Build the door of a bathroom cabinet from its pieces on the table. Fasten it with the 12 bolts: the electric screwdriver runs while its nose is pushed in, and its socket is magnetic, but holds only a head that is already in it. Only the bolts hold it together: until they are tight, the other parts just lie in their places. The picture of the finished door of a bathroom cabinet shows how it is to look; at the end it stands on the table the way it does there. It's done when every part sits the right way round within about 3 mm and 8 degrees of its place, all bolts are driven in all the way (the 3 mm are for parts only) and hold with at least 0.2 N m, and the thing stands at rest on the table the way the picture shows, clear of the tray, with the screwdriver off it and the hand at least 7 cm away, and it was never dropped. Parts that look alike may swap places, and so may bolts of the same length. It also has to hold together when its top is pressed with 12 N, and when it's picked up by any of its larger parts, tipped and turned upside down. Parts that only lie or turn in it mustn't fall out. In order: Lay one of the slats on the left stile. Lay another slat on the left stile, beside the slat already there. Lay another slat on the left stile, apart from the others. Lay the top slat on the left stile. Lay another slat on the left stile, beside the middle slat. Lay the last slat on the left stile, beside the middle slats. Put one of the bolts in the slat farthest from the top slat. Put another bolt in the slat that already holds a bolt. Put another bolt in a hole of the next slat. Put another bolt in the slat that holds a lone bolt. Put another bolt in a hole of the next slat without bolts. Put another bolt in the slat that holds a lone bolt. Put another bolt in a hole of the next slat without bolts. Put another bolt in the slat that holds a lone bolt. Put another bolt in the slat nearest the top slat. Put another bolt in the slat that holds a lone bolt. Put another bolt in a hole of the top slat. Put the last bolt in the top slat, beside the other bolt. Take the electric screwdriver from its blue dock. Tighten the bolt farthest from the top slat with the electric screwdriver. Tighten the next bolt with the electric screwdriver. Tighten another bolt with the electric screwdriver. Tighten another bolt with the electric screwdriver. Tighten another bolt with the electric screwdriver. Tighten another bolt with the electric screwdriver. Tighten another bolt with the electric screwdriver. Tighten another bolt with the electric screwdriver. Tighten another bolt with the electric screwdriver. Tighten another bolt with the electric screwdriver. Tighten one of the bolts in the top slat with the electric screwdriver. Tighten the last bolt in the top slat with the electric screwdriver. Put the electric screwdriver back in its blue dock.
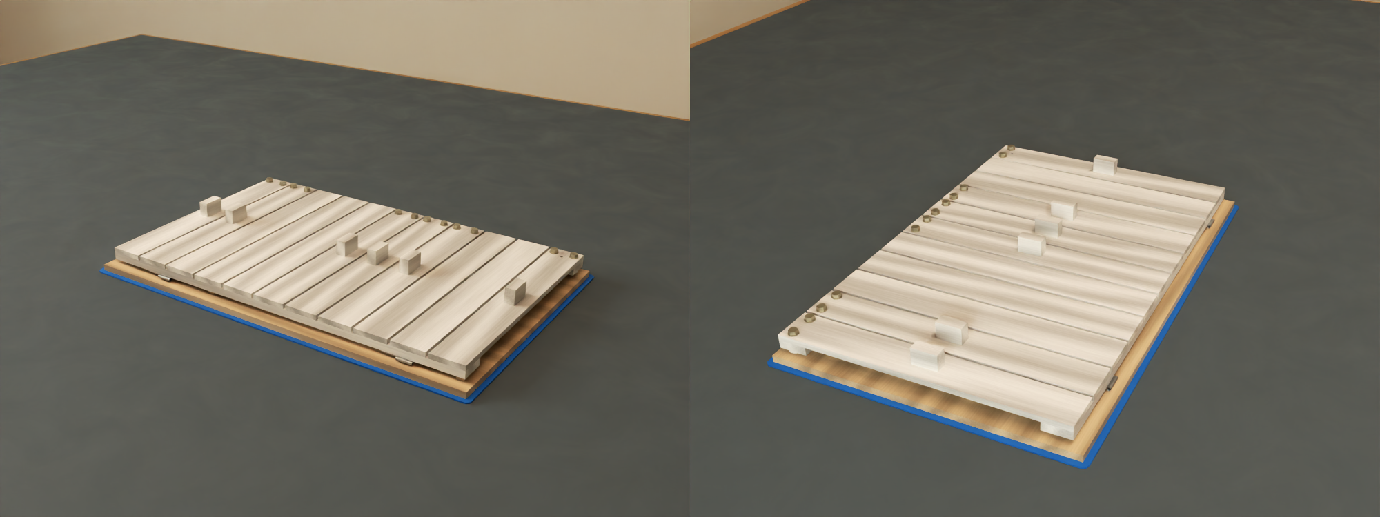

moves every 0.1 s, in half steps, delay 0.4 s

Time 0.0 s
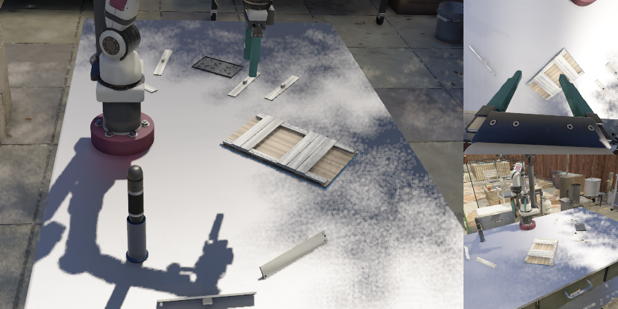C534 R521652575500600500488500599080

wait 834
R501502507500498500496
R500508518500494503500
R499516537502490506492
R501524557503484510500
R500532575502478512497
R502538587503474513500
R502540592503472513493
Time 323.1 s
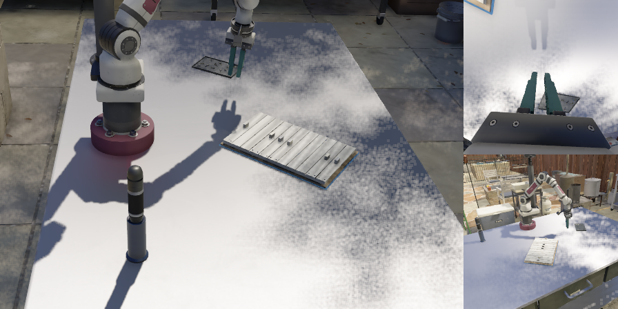C534 R514710688491599512401491505015

R468506587520438496500
R467510585522440495500
R472520576517448496500
R478538555512462498500
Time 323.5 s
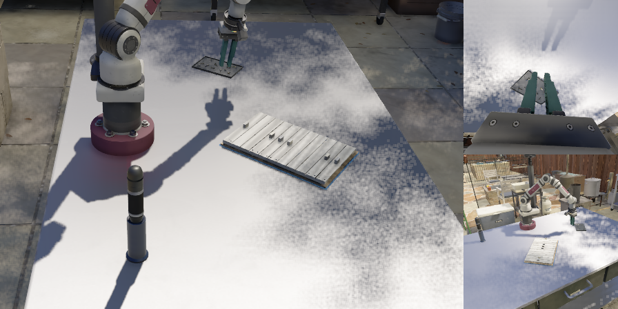C534 R506711706486597518409494459011

R487546531507478502500
R494542515503490503500
R498530504
R500516500
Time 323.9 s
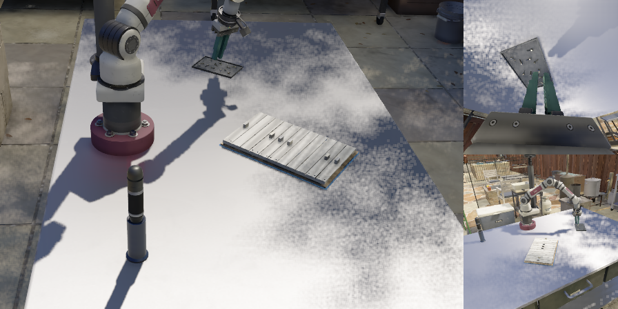C534 R501715719481596521427501432011

hold
hold
hold
hold
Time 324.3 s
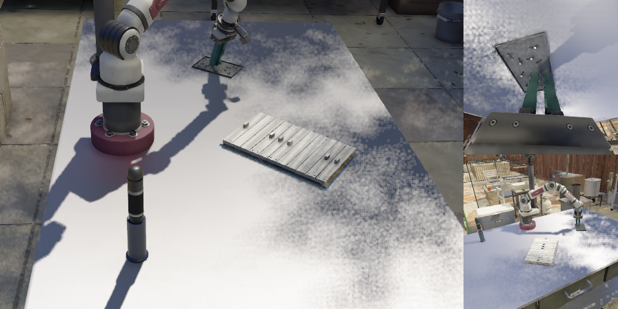C534 R500722721479595521430500429011

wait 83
R500502500500496500500
R498508501500490500500
R500512500500490500500
R501510502
R500510500
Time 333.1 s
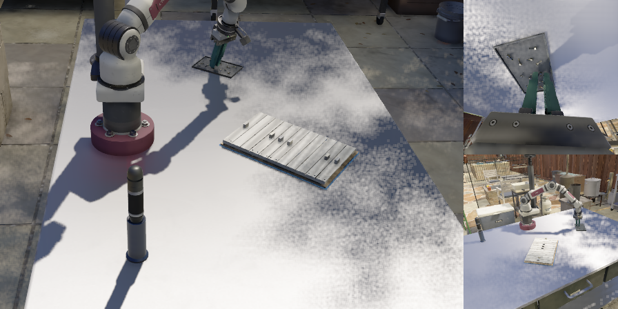C534 R500722721479595521430501428011

R500508500
hold
hold
hold
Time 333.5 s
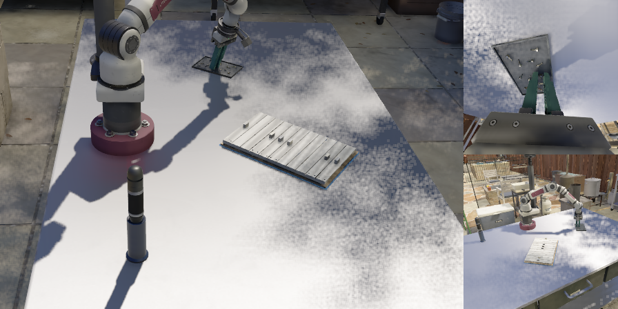C534 R500724721478595520434500425011

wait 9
R500502500500500500489
hold
hold
hold
hold
hold
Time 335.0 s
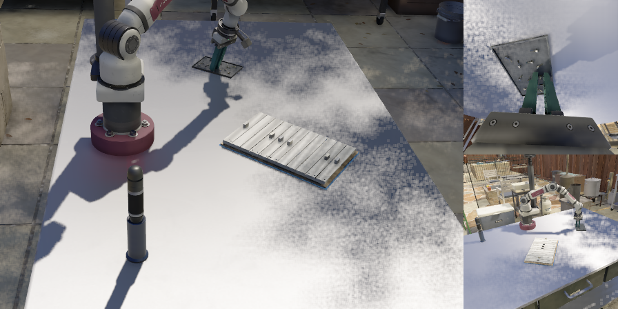C534 R500725721478595520434500425006

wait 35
R500496500
R500484500502500499500
R502466496
R509448482499500496500
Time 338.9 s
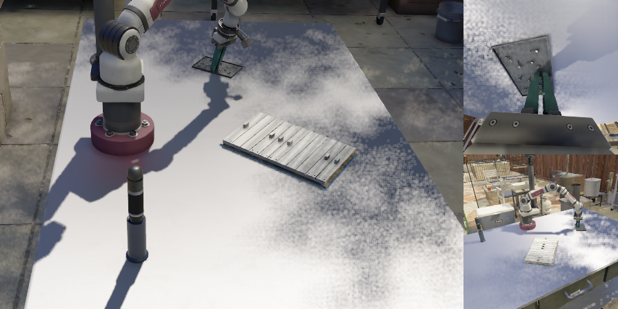C534 R500725721478595520434500425006

R522448461495502494500
R533466431486506493500
R541486409476506494500
R546496399472506492500
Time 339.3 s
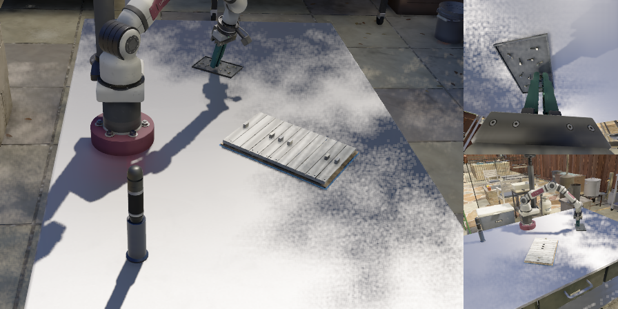C534 R501718720480596521433502425006

R546498396472508492500
R548500395472510492500
R548500395472510492500
R549498397471508490500
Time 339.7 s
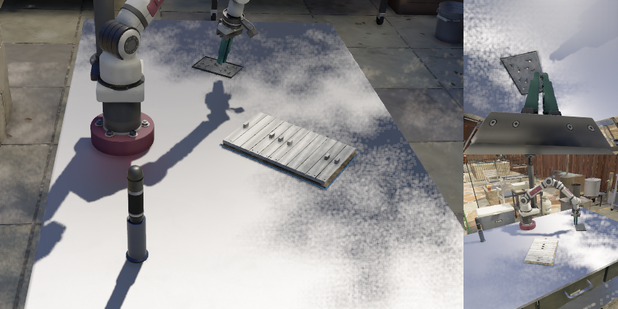C534 R509713702485598510430497428006

R549496397471510490500
R549496397471510490500
R549496397471510490500
R549496397471510490500
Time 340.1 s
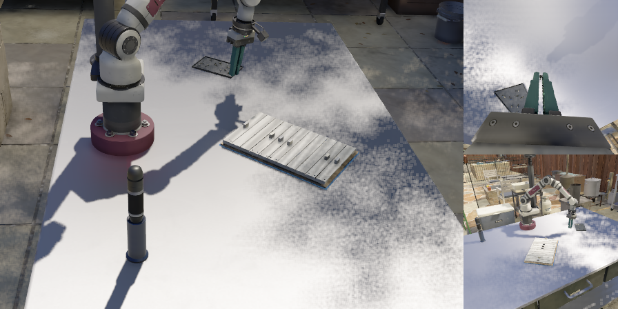C534 R520713681492599493425489435006

R546496396471512490500
R548496398473512489500
R548494398471510487500
R548494398471510487500
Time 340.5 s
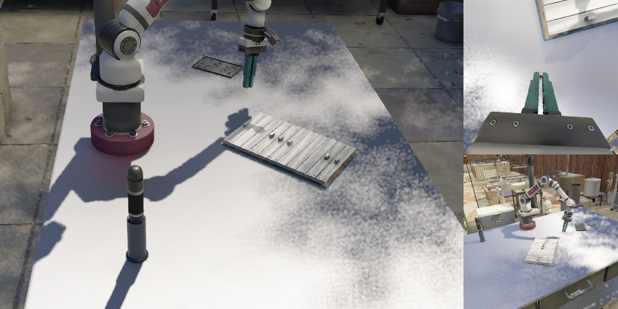C534 R529712661496597477420483442006

R549494397471512487500
R548494398474512488500
R546494399473510486500
R548494398473510486500
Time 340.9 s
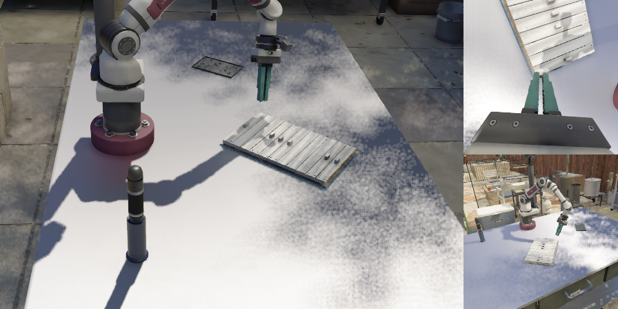C534 R539711640500591459414479453006

R546494396473510486500
R546492396473510483500
R548492398473510483500
R548494398475510482500
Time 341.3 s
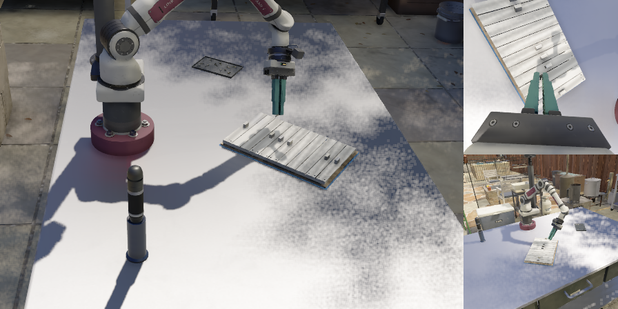C534 R549710618504582443409479464006

R549494399475510482500
R550492398475508482500
R550494401475508479500
R547500403475508479500
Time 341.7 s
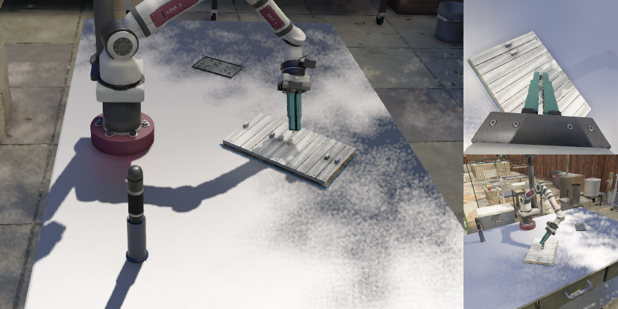C534 R559708596506570429405483475006

R539514418479506481500
R526532447486502486500
R512544474492500494500
R505542491
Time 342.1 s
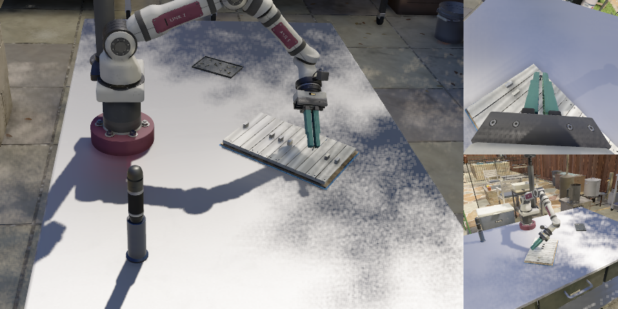C534 R570707575509556418401493485006

R502530499499500498500
R500514500
hold
hold
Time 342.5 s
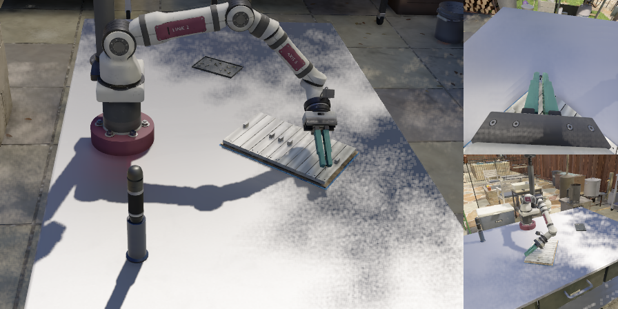C534 R574714565510548413401499488006

hold
hold
hold
hold
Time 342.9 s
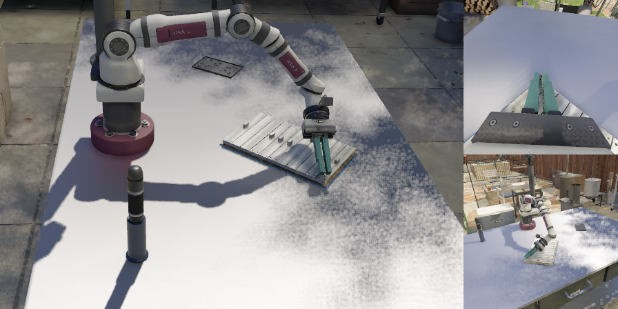C534 R574717565511548413401500488006

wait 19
R501502502
R501506502
R501506502
R500506500
R500506500
hold
R500504500
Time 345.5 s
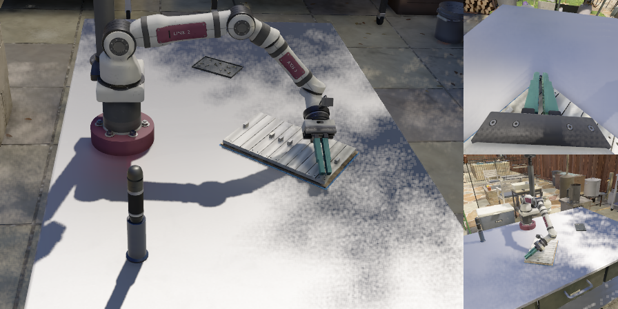C534 R574718565510548413401499488006

hold
hold
hold
hold
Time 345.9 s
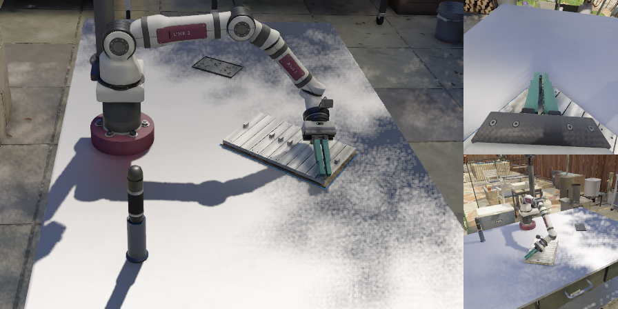C534 R574719565510548413401499488006

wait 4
R500502500
hold
R500502500
R500504500
hold
R500502500
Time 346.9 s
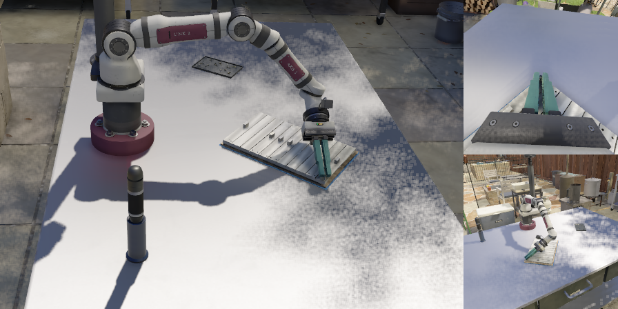C534 R574719565510548413401499488006

hold
hold
hold
hold
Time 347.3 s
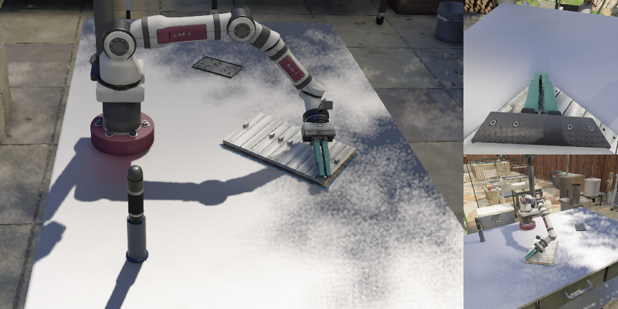C534 R574720565511548413401499488006

hold
hold
hold
R500500500500500500515
R500500500500500500505
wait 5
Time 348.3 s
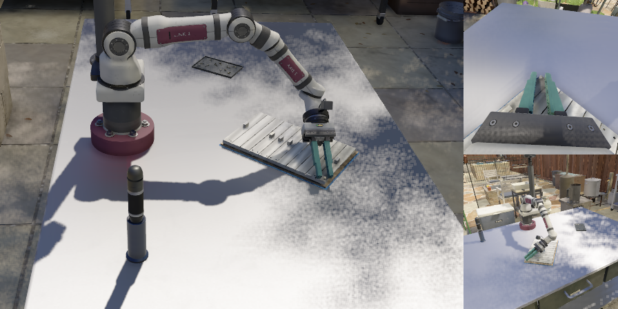C534 R574720565511548413401500488011

hold
hold
hold
hold
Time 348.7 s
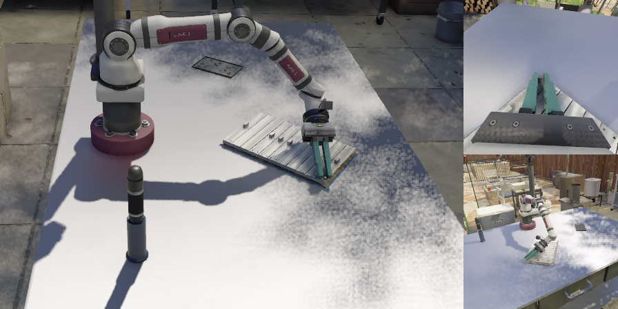C534 R574720565511548413401499488011

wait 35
R501498502
R501488504
R498474510
R492454522500500497500
R488444536502504493500
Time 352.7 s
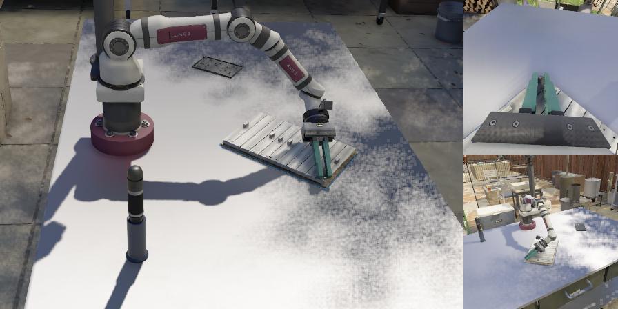C534 R574720565511548413401499488011

R476460559507512484500
R465484583512518474500
R459498594513520469500
R454502595513522466500
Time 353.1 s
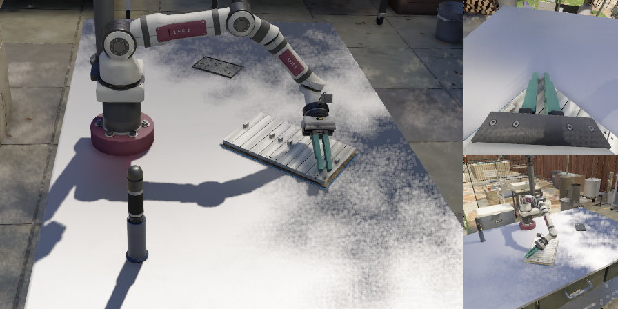C534 R573712569512548413401501487011

R454502595513522466500
R456502594513524466500
R457502596515524464500
R459502594515524464500
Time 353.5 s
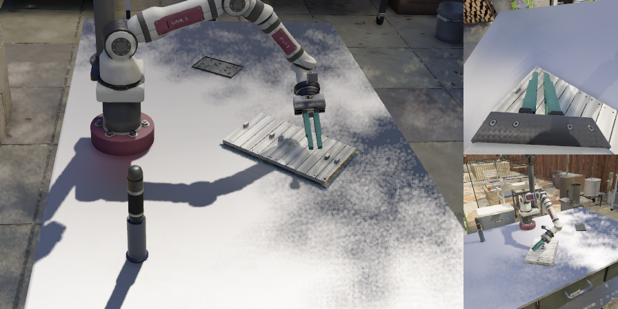C534 R566709586512553416402521500011

R456502594516524466500
R455504592517524465500
R456504594516526463500
R457502596517526465500
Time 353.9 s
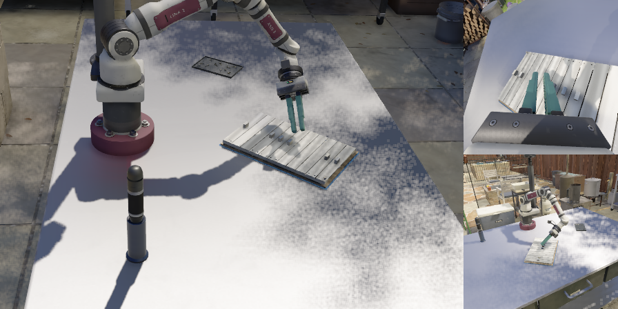C534 R557709606514557419413546517011

R457502596520528465500
R454502595522528464500
R456502597522530464500
R458502600523530465500
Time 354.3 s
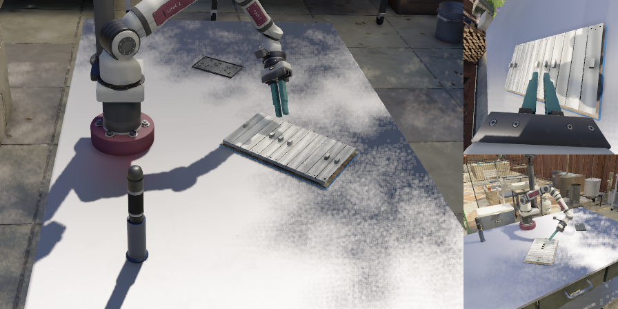C534 R547709629517563424435565539011

R458504600526532465500
R458506600527534467500
R458506600528536469500
R457504598530536470500
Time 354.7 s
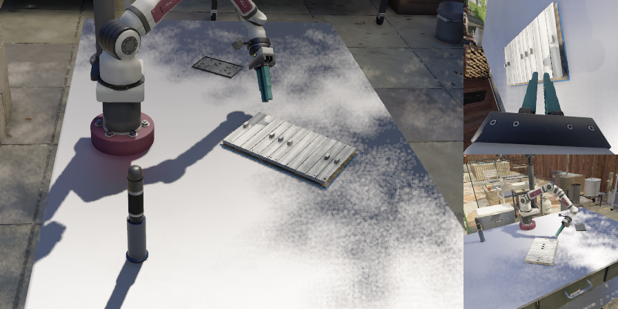C534 R538709646519568429461571558011

R457504598529536473500
R455504600531538474500
R455504600532542476500
R455504600533542477500
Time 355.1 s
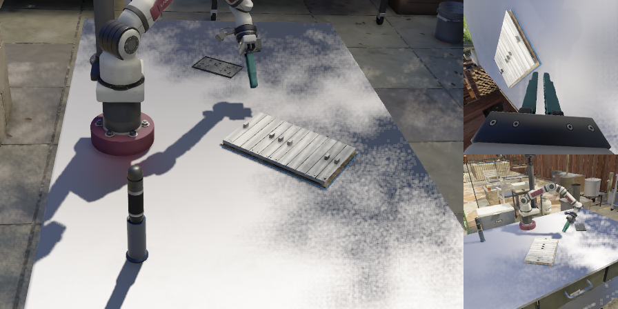C534 R529710667521576438495564577011

R457504598535544479500
R458504600536544481500
R457504601536546483500
R455504602537546488500
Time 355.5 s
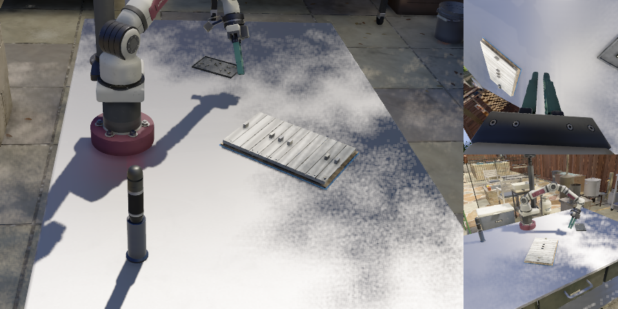C534 R519710688521584449529544585011

R454506601536546491500
R457512596533544493500
R469528572526534497500
R482546547516522500500
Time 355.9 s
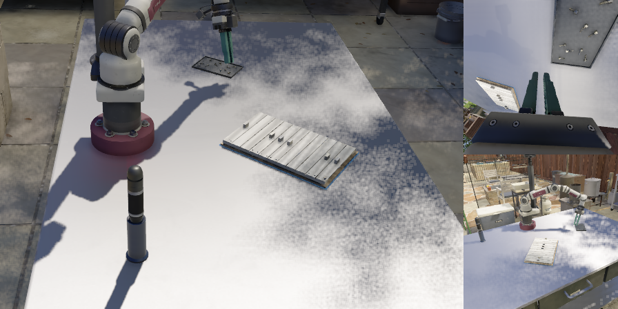C534 R510711709519591464560518578011

R492548525508512501500
R498538510
R500520503
R501508502500500500500
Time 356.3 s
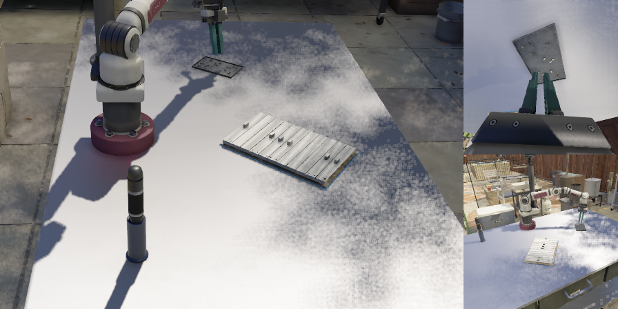C534 R501717726514597478581501559011

hold
R500500500
hold
hold
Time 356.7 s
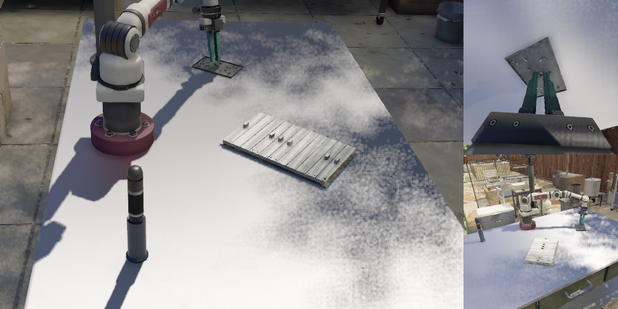C534 R501722727514597479582501557011

hold
hold
hold
hold
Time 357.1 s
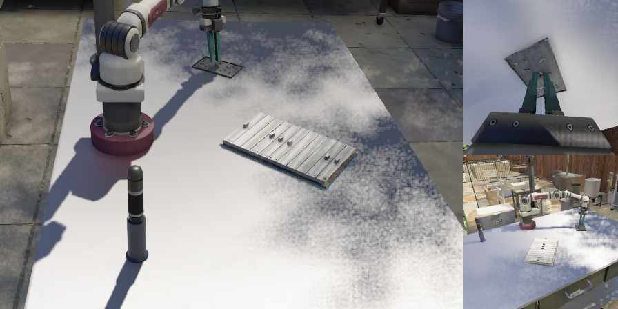C534 R501722727514597479582501557011

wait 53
R500504500
R500510503
R500512503500502500500
R500512500
R500510500
R500508500
hold
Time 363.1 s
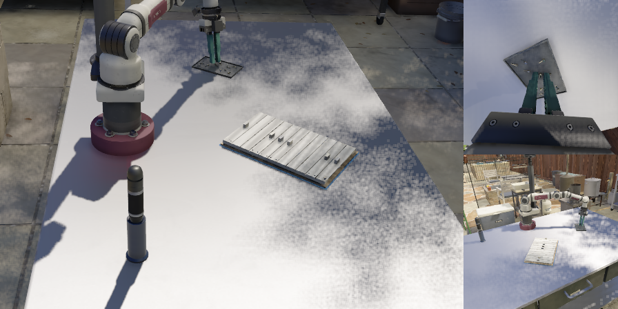C534 R501724728514597479582501557011

hold
hold
hold
hold
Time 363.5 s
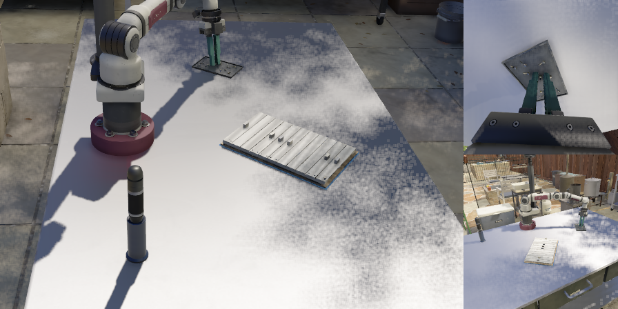C534 R501725728514597479583501556011

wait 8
R500502500500500500489
hold
hold
hold
R500502500
hold
hold
hold
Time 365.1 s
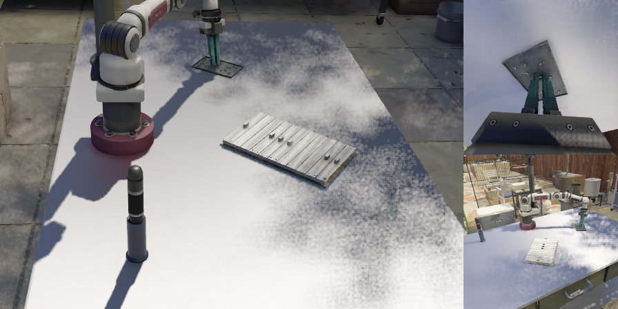C534 R501725728514597479583500556006

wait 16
R500500500
R500488500
R502472499500498500500
R507454486497494500500
R514444467492486499500
R524456438480472504500
R536476412468460506500
R542490400464454509500
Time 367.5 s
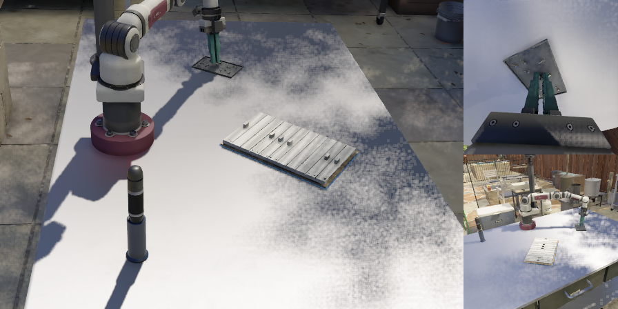C534 R502719727514597479581500558006

R544492396462452511500
R541494396463454515500
R541494396463456518500
R542494397464456519500
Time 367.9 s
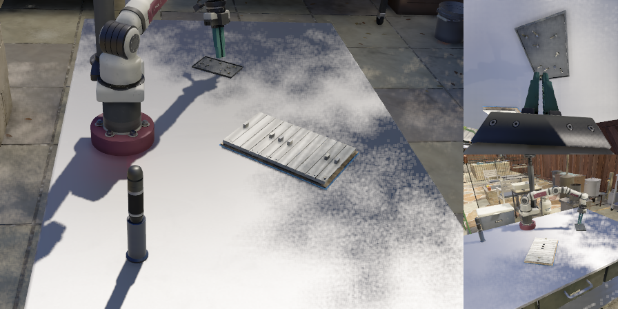C534 R509713711518592466563516576006

R542494397464456522500
R540494399465458524500
R540494399465462527500
R540494399466462528500
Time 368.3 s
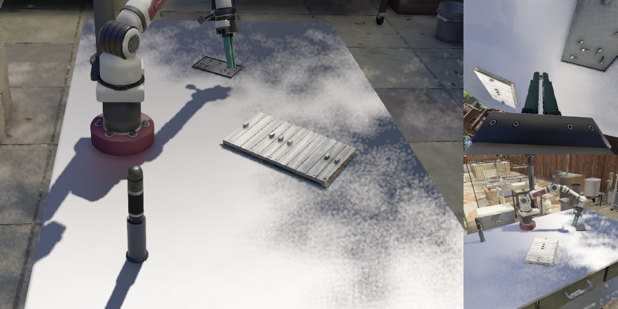C534 R517712692520586452536539585006

R543494399467464530500
R545494400470466533500
R543496402471468534500
R542496400471468534500
